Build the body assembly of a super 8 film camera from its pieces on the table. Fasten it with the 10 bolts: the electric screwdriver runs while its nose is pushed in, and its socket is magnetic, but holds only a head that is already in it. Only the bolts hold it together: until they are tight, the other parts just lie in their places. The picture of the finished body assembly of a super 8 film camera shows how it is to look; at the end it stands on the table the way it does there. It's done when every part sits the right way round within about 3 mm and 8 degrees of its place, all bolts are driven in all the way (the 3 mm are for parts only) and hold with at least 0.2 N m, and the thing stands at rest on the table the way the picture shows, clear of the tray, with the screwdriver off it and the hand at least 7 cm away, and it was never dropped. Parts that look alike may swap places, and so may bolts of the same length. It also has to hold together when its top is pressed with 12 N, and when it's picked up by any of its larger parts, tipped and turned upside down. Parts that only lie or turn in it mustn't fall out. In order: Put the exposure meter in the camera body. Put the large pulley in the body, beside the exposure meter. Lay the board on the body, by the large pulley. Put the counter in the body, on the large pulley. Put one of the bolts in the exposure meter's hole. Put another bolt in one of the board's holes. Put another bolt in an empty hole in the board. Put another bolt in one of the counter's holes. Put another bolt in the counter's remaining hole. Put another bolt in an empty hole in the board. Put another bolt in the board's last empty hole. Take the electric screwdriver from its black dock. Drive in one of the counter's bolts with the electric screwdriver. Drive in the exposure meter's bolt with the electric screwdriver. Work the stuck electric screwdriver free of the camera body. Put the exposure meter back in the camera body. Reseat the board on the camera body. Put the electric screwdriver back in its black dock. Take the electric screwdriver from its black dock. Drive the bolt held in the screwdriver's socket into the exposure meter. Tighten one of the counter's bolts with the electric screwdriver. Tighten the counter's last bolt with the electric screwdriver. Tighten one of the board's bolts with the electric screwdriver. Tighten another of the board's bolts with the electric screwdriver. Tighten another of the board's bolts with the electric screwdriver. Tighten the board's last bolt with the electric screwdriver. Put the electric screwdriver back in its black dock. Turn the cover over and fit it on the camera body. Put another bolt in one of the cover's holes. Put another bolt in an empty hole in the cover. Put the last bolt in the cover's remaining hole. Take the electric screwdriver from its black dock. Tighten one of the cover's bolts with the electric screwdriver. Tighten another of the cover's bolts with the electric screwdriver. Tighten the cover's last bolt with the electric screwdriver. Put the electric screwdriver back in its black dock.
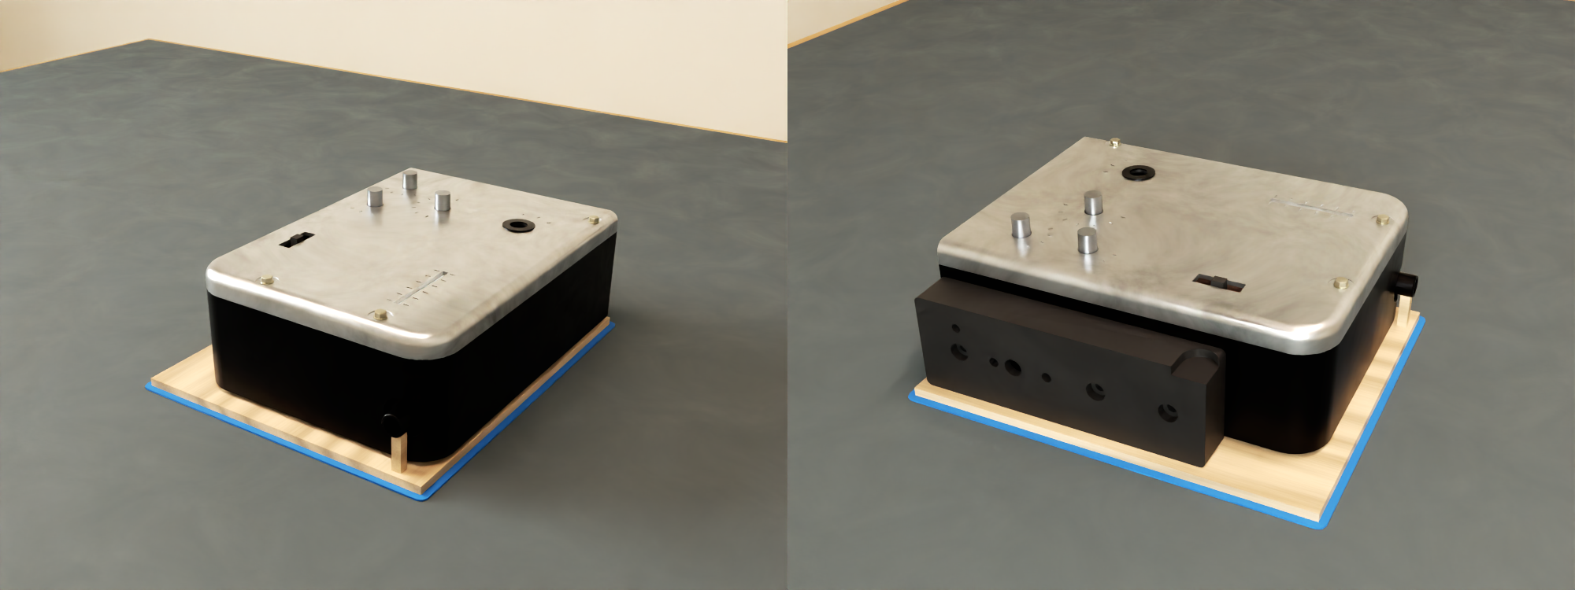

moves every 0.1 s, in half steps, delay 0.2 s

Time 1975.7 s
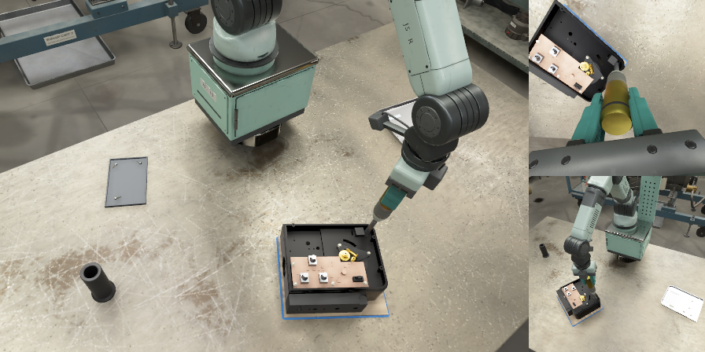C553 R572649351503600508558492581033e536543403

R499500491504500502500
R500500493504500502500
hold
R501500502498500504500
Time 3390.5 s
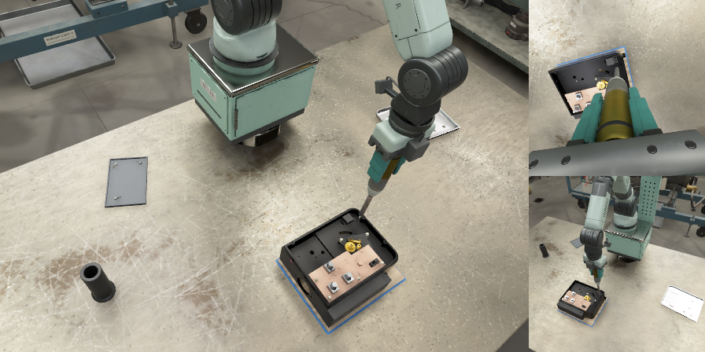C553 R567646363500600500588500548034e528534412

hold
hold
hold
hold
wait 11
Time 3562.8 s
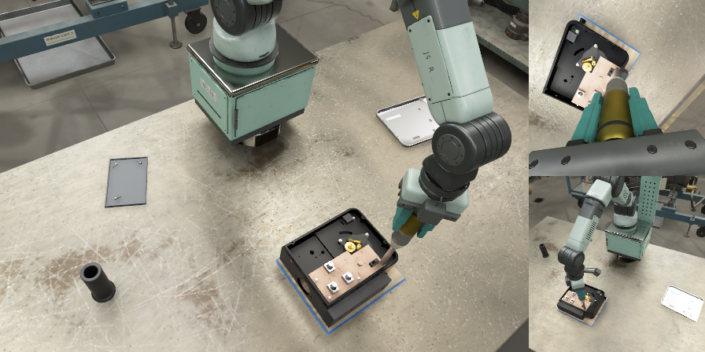C553 R576653337500600500596500473034e543551398

hold
R500508500
hold
hold
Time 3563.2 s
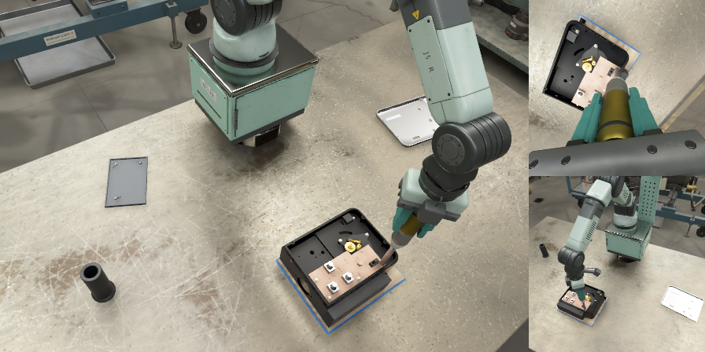C553 R576653337500600500596500473034e543551398

hold
hold
hold
hold
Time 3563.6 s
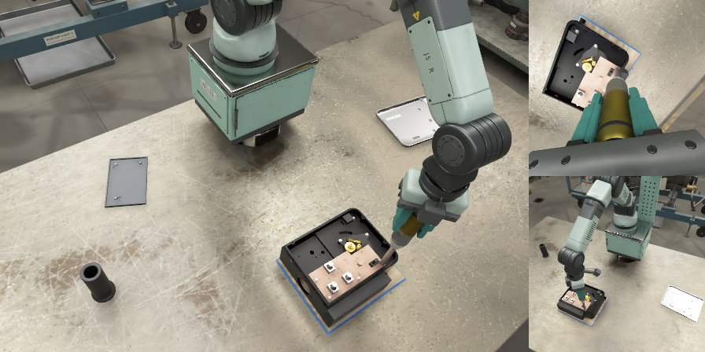C553 R576653337500600500596500473034e543551398

hold
hold
R500508500
hold
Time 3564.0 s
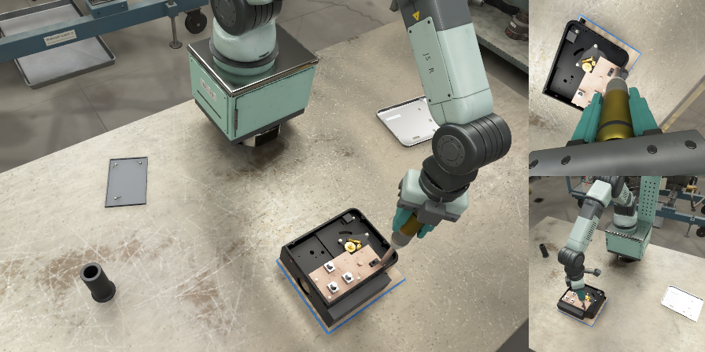C553 R576653337500600500596500473034e543551398

hold
hold
hold
hold
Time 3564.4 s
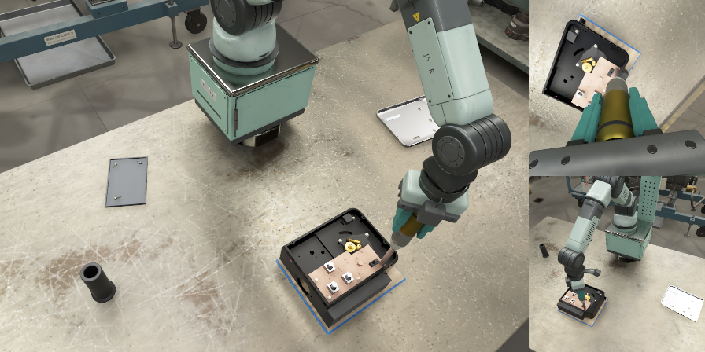C553 R576654337500600500596500473034e543552398

hold
hold
hold
R501508502
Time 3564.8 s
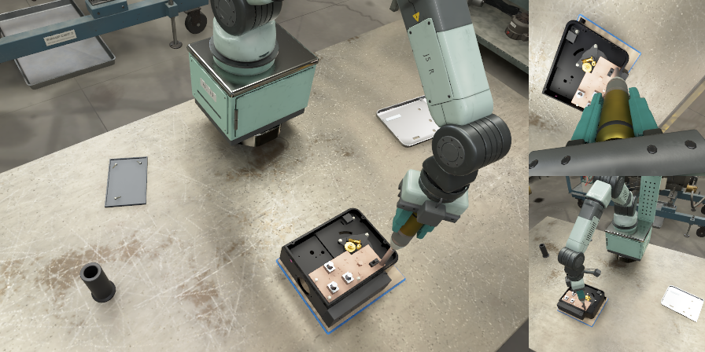C553 R576654337500600500596500473034e543552398

hold
hold
R498506501
hold
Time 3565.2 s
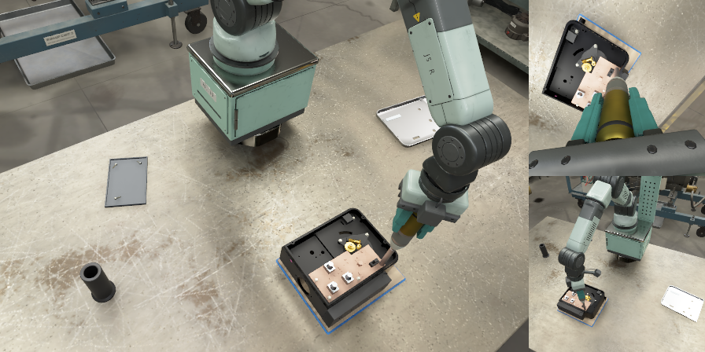C553 R576654337500600500596500473034e544552398

hold
hold
R500508500
hold
